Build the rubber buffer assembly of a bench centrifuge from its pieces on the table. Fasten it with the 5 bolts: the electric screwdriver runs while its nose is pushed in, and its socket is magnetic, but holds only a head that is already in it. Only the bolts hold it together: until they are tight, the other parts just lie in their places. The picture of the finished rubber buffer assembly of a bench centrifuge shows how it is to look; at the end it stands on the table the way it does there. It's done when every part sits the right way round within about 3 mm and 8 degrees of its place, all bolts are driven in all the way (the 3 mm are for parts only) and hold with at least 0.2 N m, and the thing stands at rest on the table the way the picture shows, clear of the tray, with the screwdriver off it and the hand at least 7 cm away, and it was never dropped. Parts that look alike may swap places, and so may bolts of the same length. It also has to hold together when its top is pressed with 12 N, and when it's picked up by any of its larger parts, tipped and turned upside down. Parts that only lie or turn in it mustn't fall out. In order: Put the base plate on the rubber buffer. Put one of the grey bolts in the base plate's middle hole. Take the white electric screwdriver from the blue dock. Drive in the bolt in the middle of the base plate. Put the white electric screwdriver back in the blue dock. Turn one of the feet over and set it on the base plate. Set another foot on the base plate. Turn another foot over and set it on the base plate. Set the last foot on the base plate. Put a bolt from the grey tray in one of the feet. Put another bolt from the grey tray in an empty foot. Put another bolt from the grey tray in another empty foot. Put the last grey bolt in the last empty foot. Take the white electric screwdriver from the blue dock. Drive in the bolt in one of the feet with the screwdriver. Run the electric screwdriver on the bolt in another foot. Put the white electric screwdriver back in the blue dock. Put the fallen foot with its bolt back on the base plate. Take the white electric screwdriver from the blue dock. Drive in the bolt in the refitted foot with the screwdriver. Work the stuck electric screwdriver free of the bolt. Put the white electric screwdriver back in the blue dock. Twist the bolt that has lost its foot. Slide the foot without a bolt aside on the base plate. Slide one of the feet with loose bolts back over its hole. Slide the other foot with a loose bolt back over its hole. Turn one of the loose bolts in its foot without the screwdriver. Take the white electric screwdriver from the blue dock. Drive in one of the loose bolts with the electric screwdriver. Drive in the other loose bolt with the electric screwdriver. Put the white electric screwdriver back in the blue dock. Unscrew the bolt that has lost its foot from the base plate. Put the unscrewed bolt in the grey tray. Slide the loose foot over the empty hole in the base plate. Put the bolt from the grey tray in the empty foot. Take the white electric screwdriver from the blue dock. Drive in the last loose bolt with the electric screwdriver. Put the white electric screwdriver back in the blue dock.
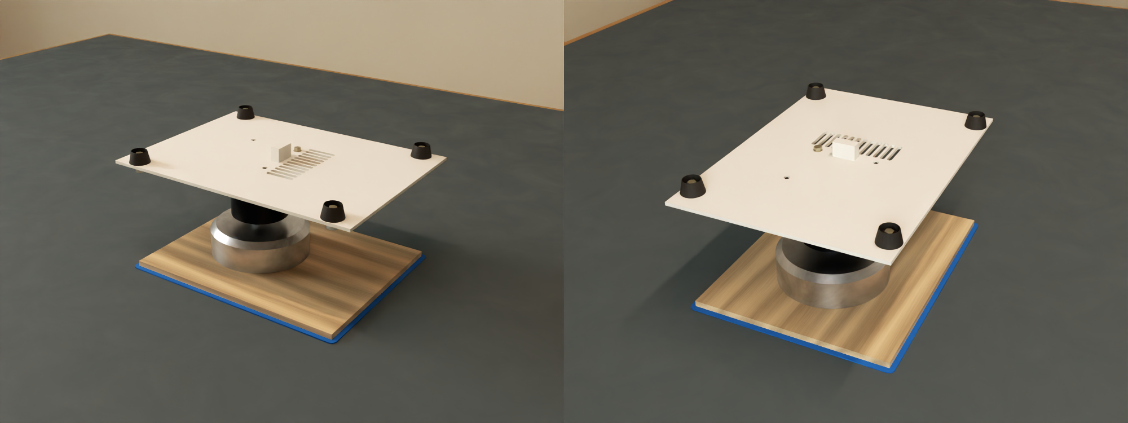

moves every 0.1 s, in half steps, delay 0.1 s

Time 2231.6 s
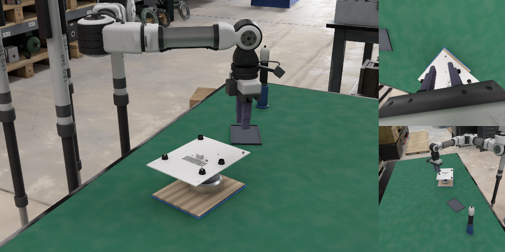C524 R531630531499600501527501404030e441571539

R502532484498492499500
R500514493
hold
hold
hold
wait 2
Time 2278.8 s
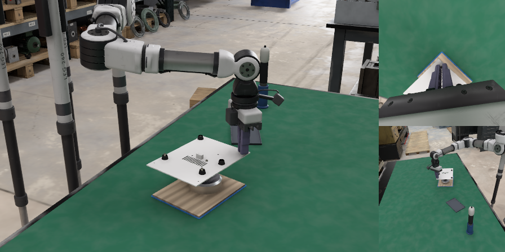C524 R531644530501600501531501405004e441578539

hold
hold
hold
hold
hold
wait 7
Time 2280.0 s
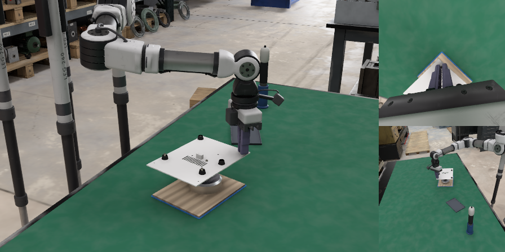C524 R531644530501600501531501405004e441578539

hold
hold
hold
hold
hold
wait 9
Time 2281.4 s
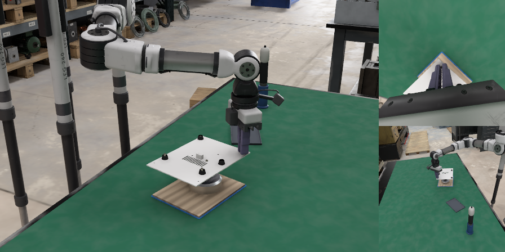C524 R531644530501600501531501405004e441578539

hold
hold
hold
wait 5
R501502498500500500514
R501502498500500500509
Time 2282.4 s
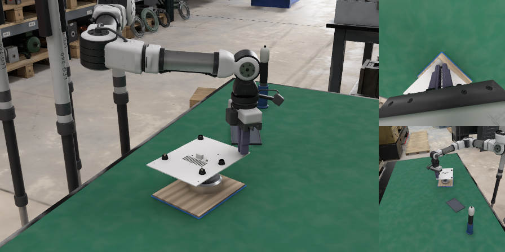C524 R531644530500600501531501405004e441578539

hold
hold
hold
hold
hold
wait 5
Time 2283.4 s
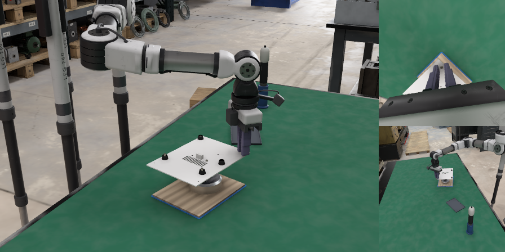C524 R531645530500600501531501405013e441578539

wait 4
R500500500500504500500
R499500502500538500500e499510502
R499500502500582500500
R500500503500612500500
R500502500500620500500
R502502501502622501500
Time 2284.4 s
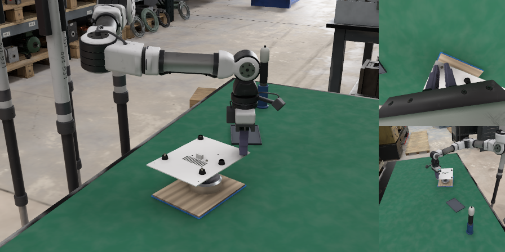C524 R531645530501600500475501403013e441580540

R500502500503622500500
R502502501501622498500e499518502
R501500498500622500500
R501502498500620500500
R500502497502618501500
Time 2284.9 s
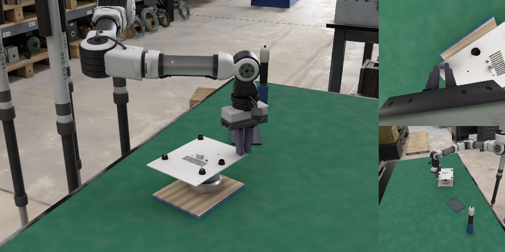C524 R531645530502600500404502474013e441584540

R498504499502584501500
R500500500500540500500
hold
hold
hold
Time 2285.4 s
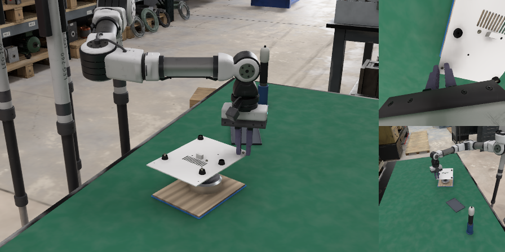C524 R531645530502600500402502521013e441585540

hold
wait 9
R500500500500500500486
hold
hold
hold
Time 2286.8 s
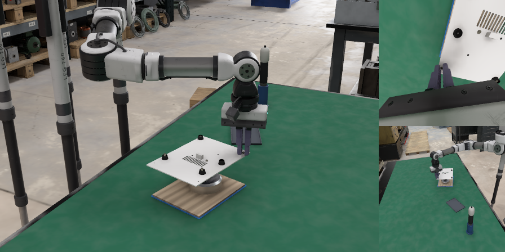C524 R531645530502600500402501521006e441585540

hold
hold
hold
hold
hold
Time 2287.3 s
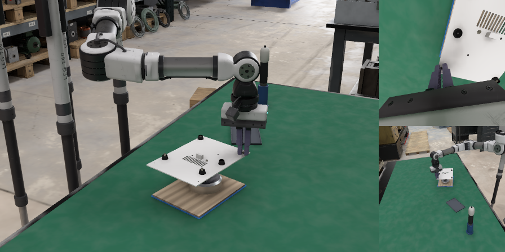C524 R531645530502600500402501521006e441585540

hold
hold
hold
R500500500500496500500
R500500500500460500500
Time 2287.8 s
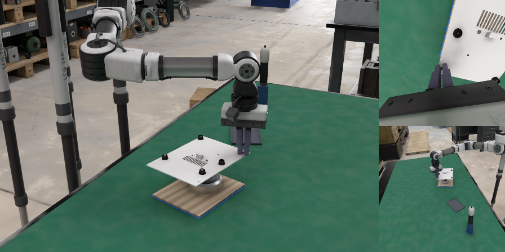C524 R531645530502600500402501520006e441585540

R501500498500416500500e501496498
R500500500500390500500
R500500500498384499500
R500500500498384499500
R500500500497384500500
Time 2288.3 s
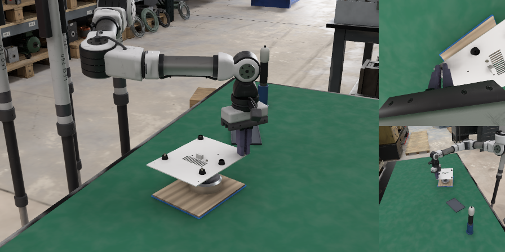C524 R531645530502600501420502439006e441582540

R500500500499384502500
R499500502499382502500
R499500502500382500500
R497500500498382499500
R500500500500384500500e497496500
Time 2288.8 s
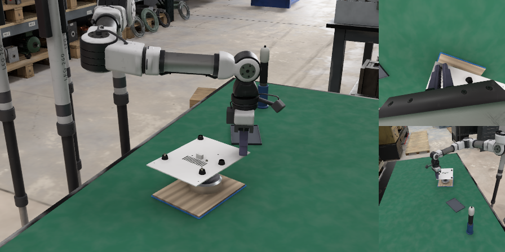C524 R531645530501600500508500400006e441579539

R500498500500384500500
R502498501500382500500
R502498501498382499500
R500498500498384499500
R500498500499388502500
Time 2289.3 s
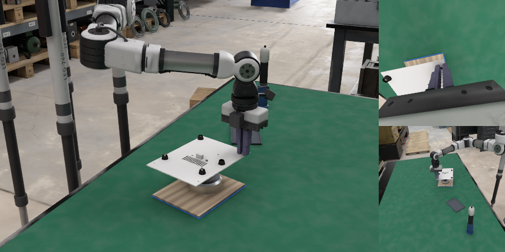C524 R531645530501600500588499453006e441577539

R500498500499424502500
R500498500500466500500
R500498500500492500500
hold
hold
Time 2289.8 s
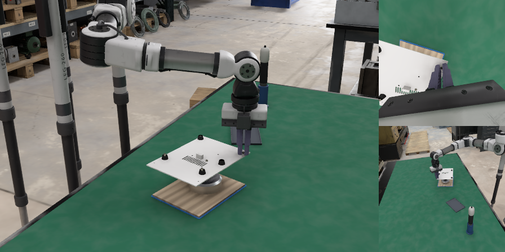C524 R531645530500600500599500486006e442576539

hold
hold
hold
hold
hold
